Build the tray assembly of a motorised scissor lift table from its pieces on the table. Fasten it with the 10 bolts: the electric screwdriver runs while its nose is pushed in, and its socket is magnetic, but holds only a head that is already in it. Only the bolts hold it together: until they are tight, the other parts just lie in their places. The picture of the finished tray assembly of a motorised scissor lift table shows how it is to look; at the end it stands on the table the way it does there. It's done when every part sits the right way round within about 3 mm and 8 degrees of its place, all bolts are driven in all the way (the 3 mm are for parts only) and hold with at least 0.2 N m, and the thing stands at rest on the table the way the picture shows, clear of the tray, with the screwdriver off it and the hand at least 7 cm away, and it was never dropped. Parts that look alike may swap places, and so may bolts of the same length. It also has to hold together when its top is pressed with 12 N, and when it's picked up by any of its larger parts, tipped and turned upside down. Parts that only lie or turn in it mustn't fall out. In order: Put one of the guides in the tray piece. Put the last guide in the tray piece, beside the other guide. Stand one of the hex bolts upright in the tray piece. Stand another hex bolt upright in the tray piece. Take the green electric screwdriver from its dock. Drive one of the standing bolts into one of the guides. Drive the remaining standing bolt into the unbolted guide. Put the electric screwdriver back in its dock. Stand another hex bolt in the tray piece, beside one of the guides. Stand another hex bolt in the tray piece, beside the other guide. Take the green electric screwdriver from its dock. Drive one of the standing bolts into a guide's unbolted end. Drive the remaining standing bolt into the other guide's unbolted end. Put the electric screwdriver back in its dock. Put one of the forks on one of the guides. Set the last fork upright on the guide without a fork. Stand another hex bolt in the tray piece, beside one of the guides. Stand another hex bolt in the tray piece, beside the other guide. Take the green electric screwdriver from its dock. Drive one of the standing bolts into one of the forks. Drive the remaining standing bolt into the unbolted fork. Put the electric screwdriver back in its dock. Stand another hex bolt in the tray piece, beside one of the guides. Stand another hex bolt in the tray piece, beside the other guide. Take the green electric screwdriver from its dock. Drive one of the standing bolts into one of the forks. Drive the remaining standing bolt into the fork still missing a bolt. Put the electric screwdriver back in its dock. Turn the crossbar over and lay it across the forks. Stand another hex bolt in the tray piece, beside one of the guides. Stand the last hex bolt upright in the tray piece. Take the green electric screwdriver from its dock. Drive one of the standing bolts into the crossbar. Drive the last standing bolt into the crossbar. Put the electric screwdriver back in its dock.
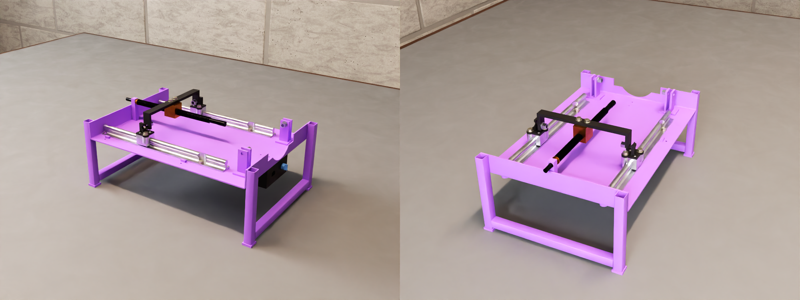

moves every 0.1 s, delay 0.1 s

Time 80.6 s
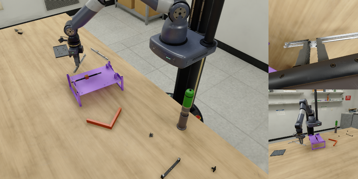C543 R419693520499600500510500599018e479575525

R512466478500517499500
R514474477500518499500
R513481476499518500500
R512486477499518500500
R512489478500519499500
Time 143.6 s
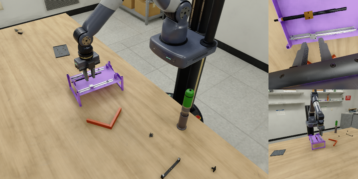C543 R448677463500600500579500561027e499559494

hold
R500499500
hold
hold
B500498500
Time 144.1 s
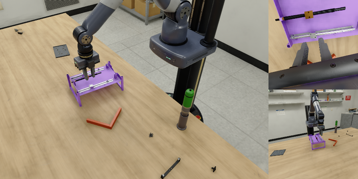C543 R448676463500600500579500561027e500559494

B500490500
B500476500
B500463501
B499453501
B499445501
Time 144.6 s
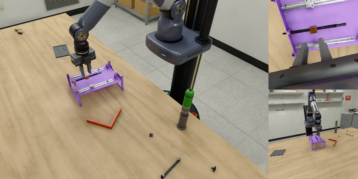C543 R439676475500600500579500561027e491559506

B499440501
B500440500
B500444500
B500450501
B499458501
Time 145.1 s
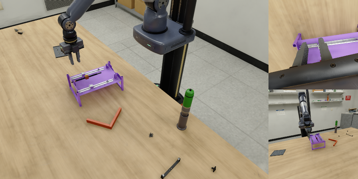C543 R420676500500600500579500562027e472559531

B499471500
B500484500
R502499499
hold
hold
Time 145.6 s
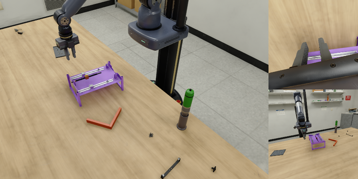C543 R416676506500600500579500562027e467559538

hold
hold
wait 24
R499500504
R496502509500500500491
R491506517
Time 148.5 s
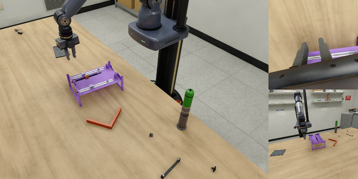C543 R415677507500600500579500562025e467559538

R485510526
R480514534
R477516539500499500500
R476517542
R475518543
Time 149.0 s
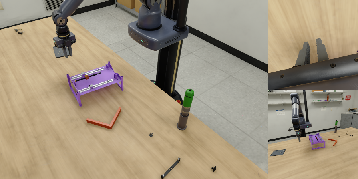C543 R405684524501600500578499562018e458565547

R474518544
R474517544500499501500
R474517544
R475516542
R476517543
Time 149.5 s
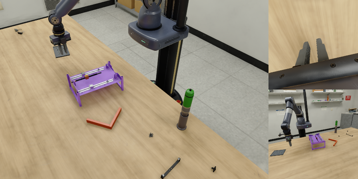C543 R391694548500600500578500563018e448576561

R476517544500499500500
R475517544
R475517542
R476517540
R478516536
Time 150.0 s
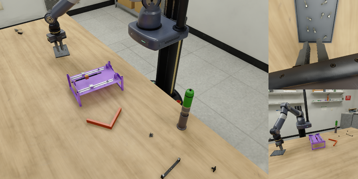C543 R377704571501600499577500564018e440592574

R484511525
R492505514500499501500
R497501506
hold
R501499500
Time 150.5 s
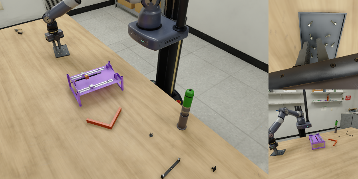C543 R371708581500600499576500564018e439599579

hold
hold
hold
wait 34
R500500500500499500500
R500501501500497500493
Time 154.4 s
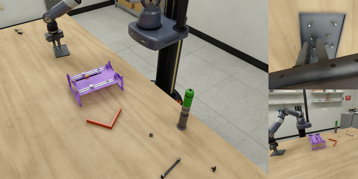C543 R371708581500600499576500565018e439599579

R500502501500493500500
R499503502500491500500
R499504502500493500500
R500504501500496500500
R501502500
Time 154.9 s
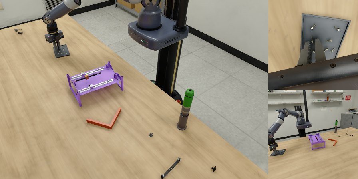C543 R370711582501600499568500573011e438602579

R501501500
hold
R501499500500500501489
hold
hold
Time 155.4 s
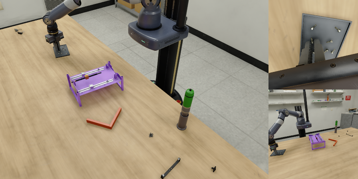C543 R370711582500600499568500574006e438602579

hold
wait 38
R501497500
R501493499
R502488498
R505486497500499499500
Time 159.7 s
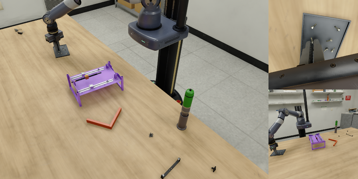C543 R371709582500600499568500574006e439599579

R511486492500496497500
R520487486500493495500
R528486480500491494500
R536485474499488493500
R541485470499487492500
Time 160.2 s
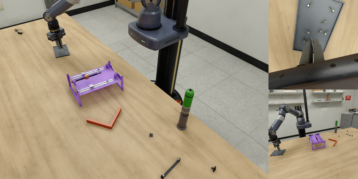C543 R382701572509600500556495583006e441588573

R543485468499486491500
R544486467499485490500
R544487467499485490500
R543488467499485490500
R543488468499485490500
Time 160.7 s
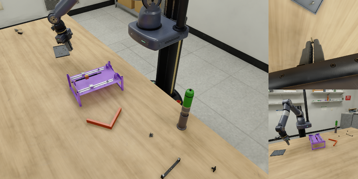C543 R405694554525597503530490595006e447575562

R543489469499485490500
R543490469499485491500
R543490469499485491500
R542489469499486490500
R542488468499485490500
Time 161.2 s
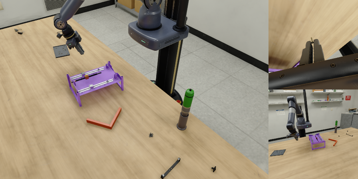C543 R429688536540591511499489599006e455569548

R541489468499485491500
R541489468499485491500
R541490469499486490500
R541492469498486490500
R540494470498485491500
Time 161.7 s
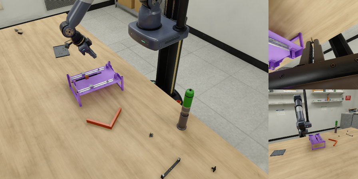C543 R451683518551583522470493595006e464567533

R539495471499486491500
R534496474500488492500
R524496482500492494500
R514497490499495496500
R506498497
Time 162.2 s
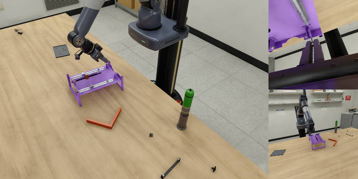C543 R466681506556577532451499587006e471569522

hold
R500499501
hold
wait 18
R501501502
R502502503
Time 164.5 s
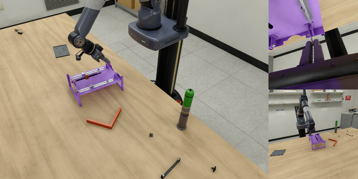C543 R466681506556577532451500587006e471569522

R502503503
R502504503
R502505502
R502504501
R501502501
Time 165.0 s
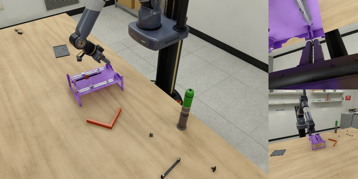C543 R467684507556577532451500587006e470570521

R501501501500500501514
R500500501500500500506
R501499501500500500500
hold
hold
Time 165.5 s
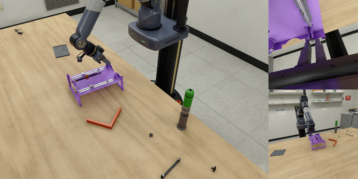C543 R467684507555577532451499587012e471570521

R500500501
hold
hold
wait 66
R500497500
R499494500
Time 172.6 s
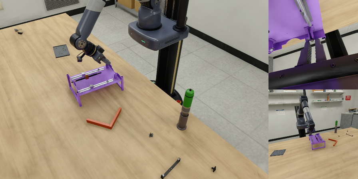C543 R467684506555577532451499587012e471570521

R497490500
R495487501499500500506
R491491507499499501500
R485498514498498503500
R478505522497498504500
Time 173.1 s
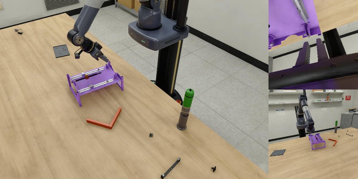C543 R463680509553579531449500586018e470567524

R472509530496497505500
R467511534495496506500
R464511535494496507500
R463512536494496507500
R463512536495496507500
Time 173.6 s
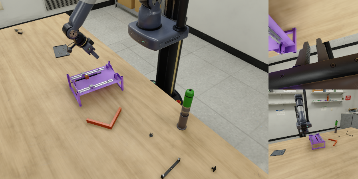C543 R444686527543587526444503583018e462566536

R463512536495496507500
R463513537495496507500
R462512536494496507500
R461510535494496507500
R462511534495496507500
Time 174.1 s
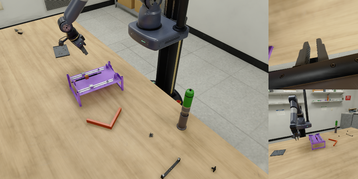C543 R423693547530594519438504578018e453569551

R462513535495496508500
R463513535495496508500
R464512534495496507500
R464512534494496507500
R463512536494496507500
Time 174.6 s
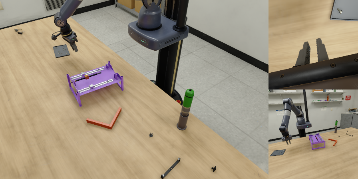C543 R403700566516598511432503573018e446577566

R462512537495496507500
R462512536495496508500
R465510533495497507500
R469508530495497506500
R479506522497497505500
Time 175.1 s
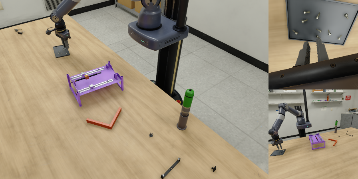C543 R383707585504600501426502568018e441588580

R489503513498499503500
R495500505
R499499502500500501500
R501499500
hold
